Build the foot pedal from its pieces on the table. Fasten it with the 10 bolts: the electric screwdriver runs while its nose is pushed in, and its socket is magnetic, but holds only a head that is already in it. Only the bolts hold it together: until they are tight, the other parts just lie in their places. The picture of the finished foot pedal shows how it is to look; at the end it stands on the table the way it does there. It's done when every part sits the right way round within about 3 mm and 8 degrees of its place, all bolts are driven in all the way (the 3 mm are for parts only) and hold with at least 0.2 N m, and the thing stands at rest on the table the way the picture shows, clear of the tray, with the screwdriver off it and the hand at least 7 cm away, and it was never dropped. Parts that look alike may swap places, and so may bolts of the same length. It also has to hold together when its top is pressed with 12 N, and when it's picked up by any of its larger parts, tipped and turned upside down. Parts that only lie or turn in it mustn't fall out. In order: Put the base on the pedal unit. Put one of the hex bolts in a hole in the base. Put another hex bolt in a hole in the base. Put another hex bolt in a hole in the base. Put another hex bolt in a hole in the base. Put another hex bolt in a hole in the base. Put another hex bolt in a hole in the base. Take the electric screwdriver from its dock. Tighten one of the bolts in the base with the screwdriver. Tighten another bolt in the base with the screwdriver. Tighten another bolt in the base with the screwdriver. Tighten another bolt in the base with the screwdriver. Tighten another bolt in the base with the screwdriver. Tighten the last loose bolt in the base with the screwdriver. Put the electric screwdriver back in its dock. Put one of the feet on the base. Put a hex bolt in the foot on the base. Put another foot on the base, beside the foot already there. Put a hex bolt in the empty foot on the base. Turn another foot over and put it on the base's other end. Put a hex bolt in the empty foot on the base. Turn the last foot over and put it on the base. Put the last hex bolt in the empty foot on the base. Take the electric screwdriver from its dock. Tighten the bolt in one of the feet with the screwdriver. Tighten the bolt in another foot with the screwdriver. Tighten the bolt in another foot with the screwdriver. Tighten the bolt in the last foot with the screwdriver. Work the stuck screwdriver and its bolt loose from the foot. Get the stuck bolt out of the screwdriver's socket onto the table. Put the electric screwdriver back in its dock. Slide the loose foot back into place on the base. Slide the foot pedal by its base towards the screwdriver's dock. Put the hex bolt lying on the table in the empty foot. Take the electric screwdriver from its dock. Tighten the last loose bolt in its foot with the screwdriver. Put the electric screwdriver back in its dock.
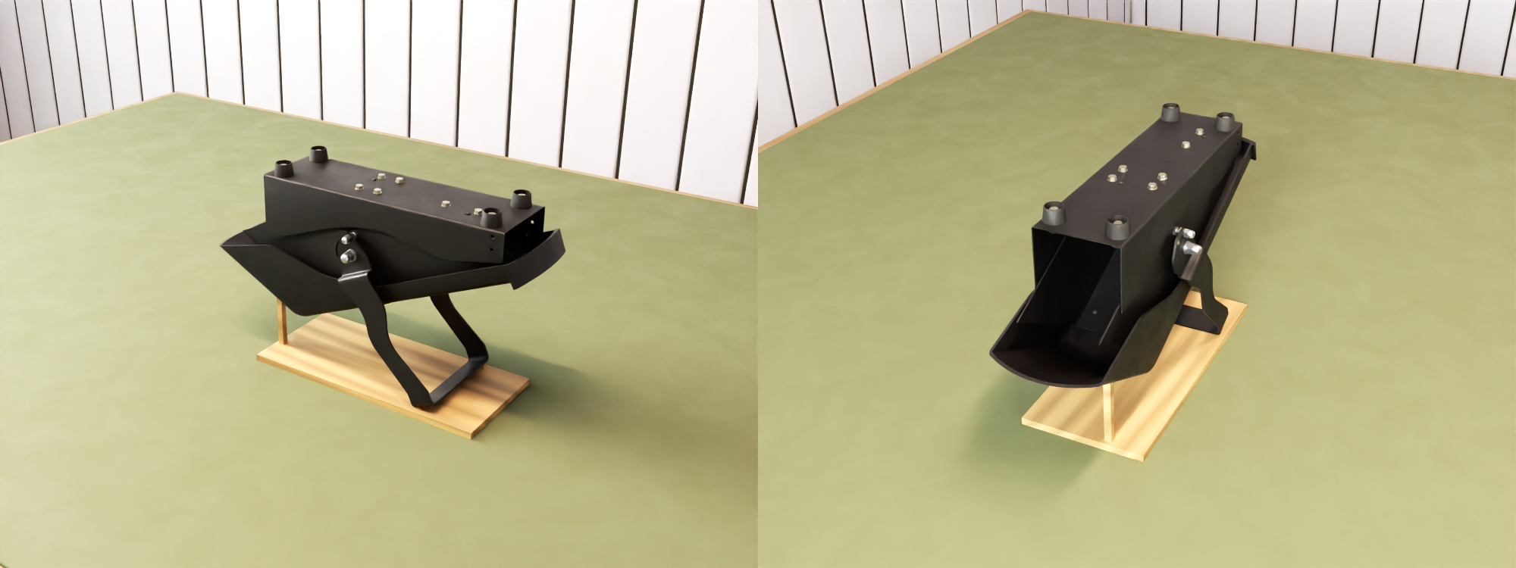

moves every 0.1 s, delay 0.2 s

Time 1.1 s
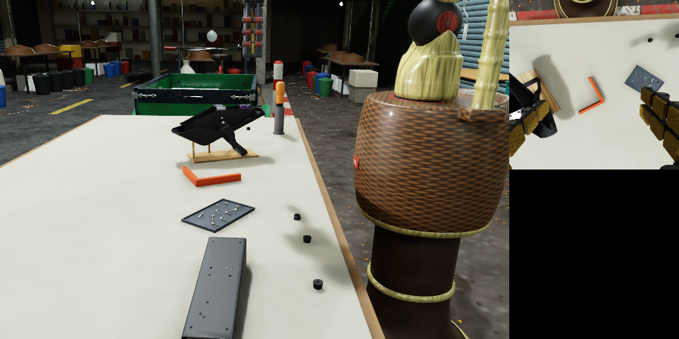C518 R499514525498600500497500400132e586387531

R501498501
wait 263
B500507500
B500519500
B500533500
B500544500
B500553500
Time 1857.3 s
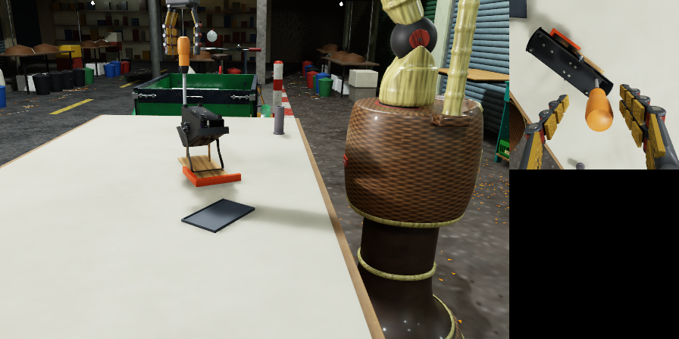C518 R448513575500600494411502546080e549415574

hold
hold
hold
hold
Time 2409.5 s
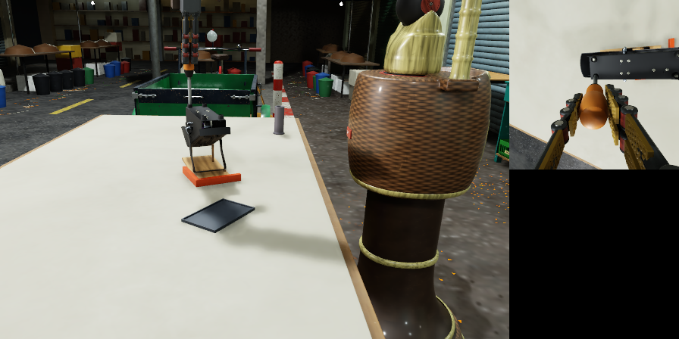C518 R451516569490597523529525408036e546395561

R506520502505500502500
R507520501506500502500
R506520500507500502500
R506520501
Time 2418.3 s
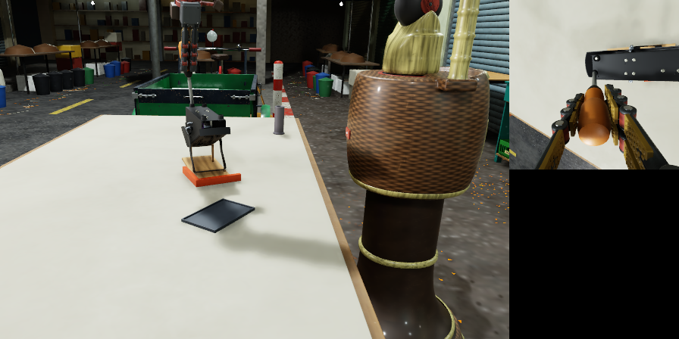C518 R451520567487593534528536411034e545397556

R502500501
R502498501
R502497500
R502496500498500500500
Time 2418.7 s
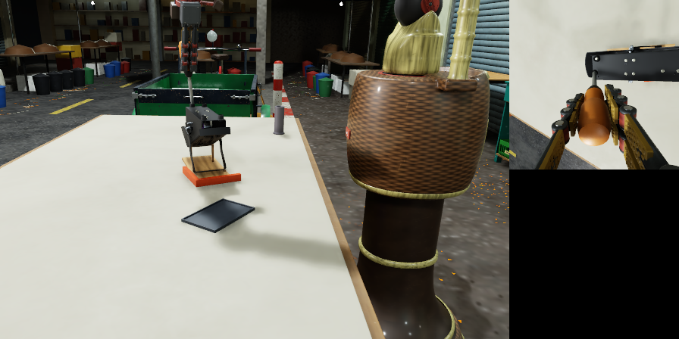C518 R451520567488593534528536411034e545397556

R502494499
R502492500
R502491500499500500500
hold
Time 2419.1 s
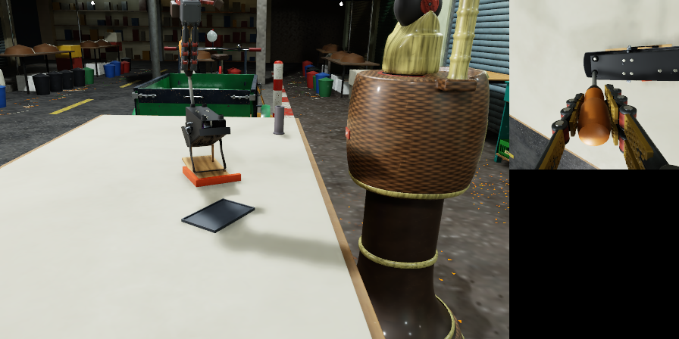C518 R451519567488594532528534410034e546396556

R501495501
hold
R501497501
hold
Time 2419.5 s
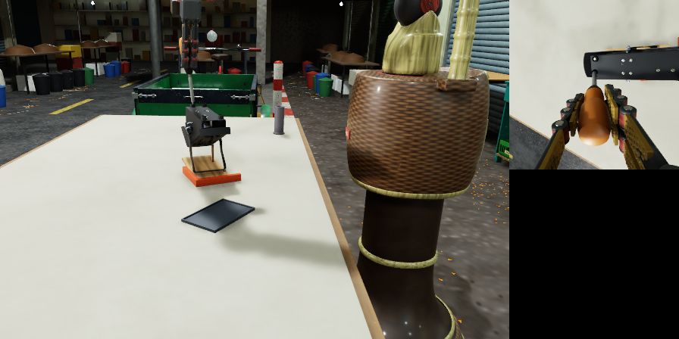C518 R451518566488594531529533410034e547396557

hold
hold
hold
hold
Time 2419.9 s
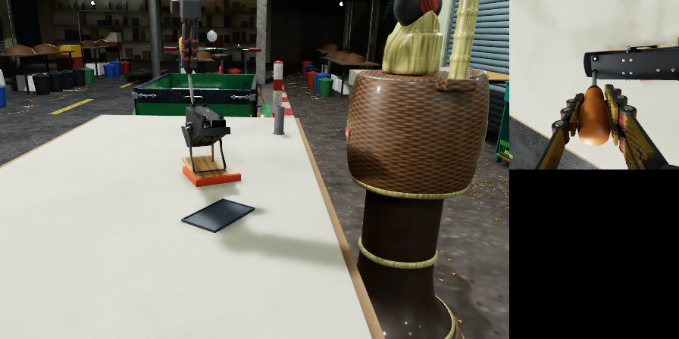C518 R451518566488594531529533410034e547396557

hold
R502497501
R502495500
R502494499
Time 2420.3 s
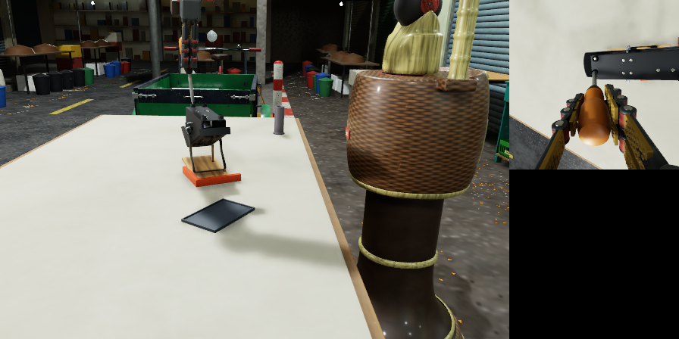C518 R451518566488594531529533410034e547396557

R502493499
R502494500
hold
hold
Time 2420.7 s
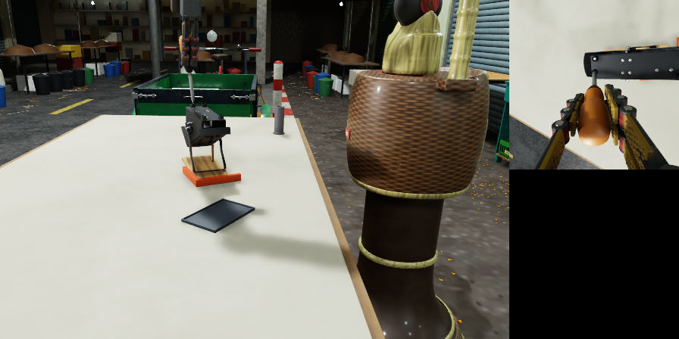C518 R451516566488594531528533410034e547395557

hold
hold
hold
hold
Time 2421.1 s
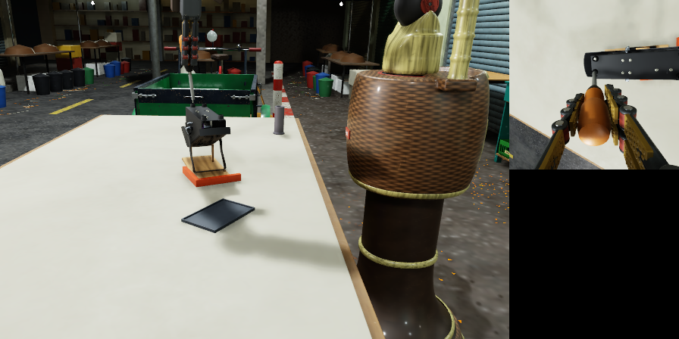C518 R451516566488594531528533410034e547395557

hold
hold
hold
hold
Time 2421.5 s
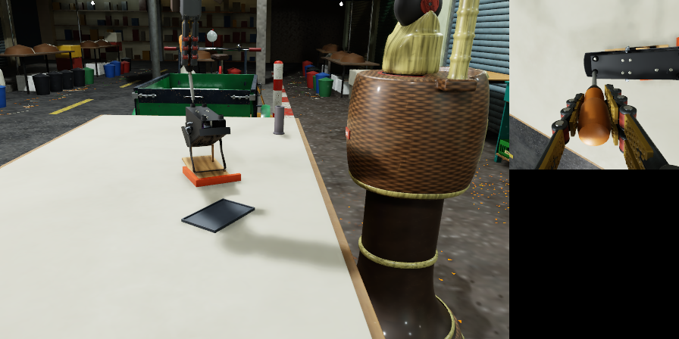C518 R451516566488594531528533410034e547395557

hold
hold
hold
hold
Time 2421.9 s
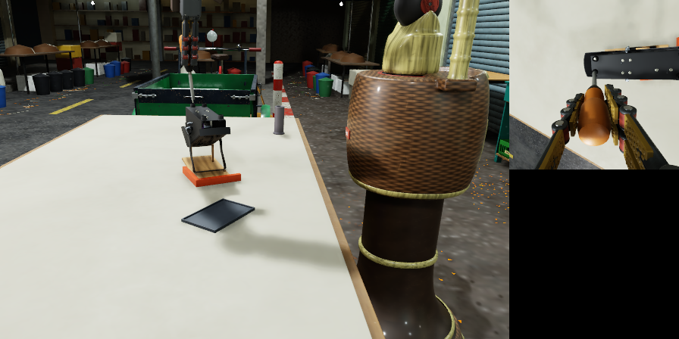C518 R451516566488594531529533410034e547395557

hold
hold
hold
hold
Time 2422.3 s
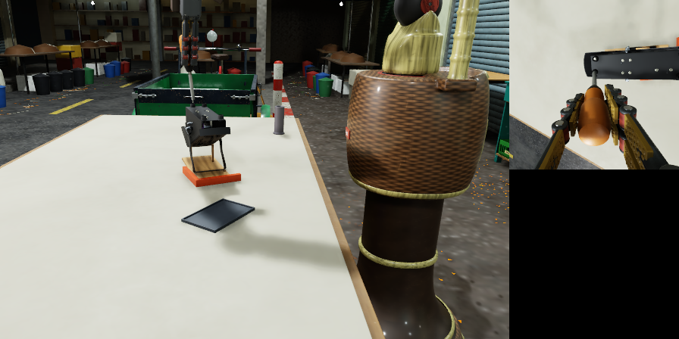C518 R451516566488594531529533410034e547395557

hold
hold
hold
hold
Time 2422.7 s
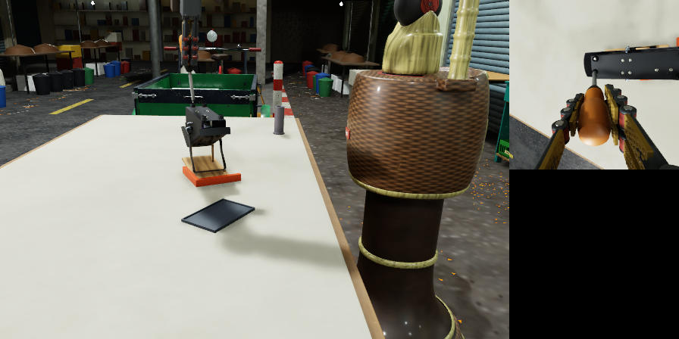C518 R451516566488594531529533410034e547395557

hold
hold
hold
hold
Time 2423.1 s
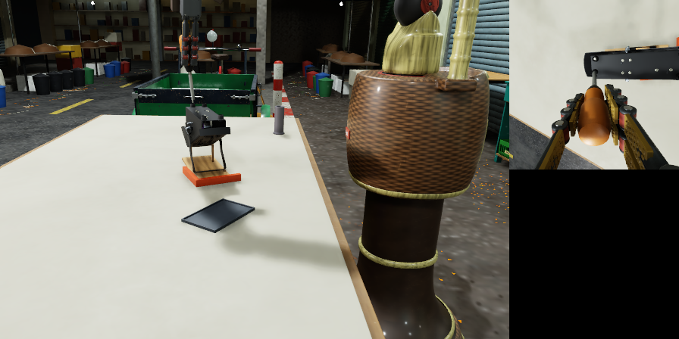C518 R451516566488594531529533410034e547395557

hold
hold
hold
hold
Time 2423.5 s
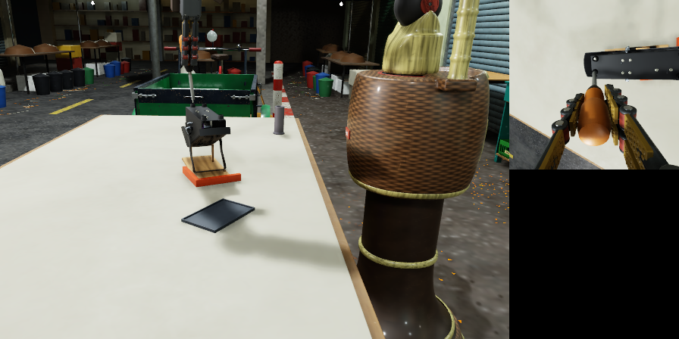C518 R451516566488594531529533410034e547395557

hold
hold
hold
hold
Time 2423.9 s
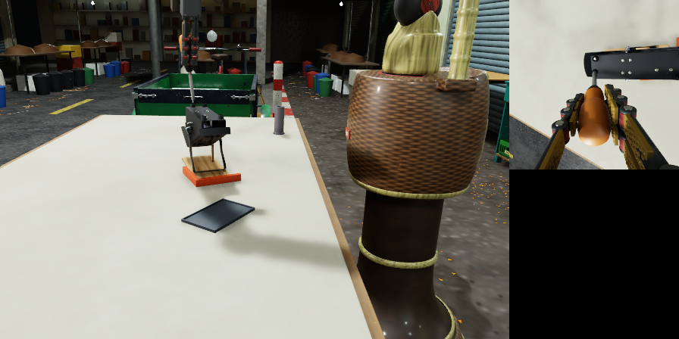C518 R451516566488594531529533410034e547395557

hold
hold
hold
hold
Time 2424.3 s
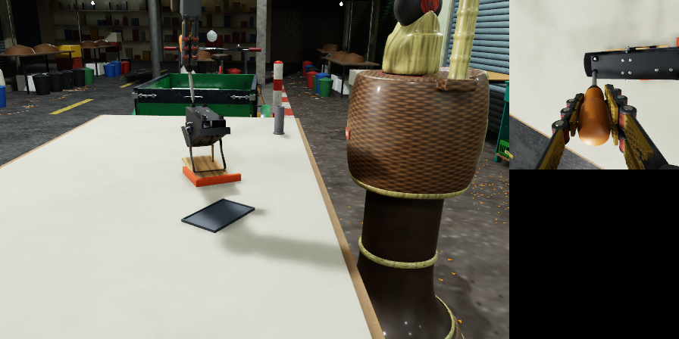C518 R451516566488594531529533410034e547395557

hold
hold
hold
hold
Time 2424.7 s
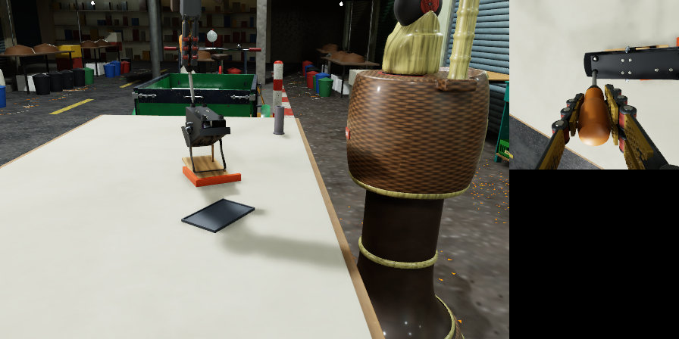C518 R451516566488594531529533410034e547395557

hold
hold
hold
hold
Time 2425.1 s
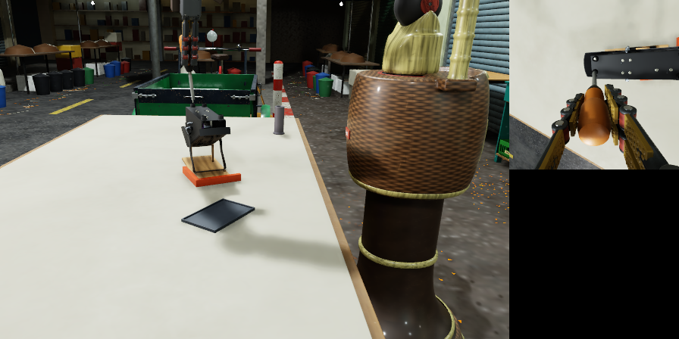C518 R451516566488594531528533410034e547395557

hold
hold
hold
hold
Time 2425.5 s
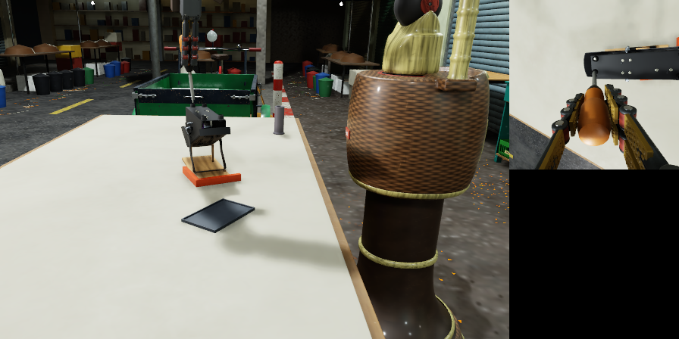C518 R451516566488594531529533410034e547395557

hold
hold
hold
hold
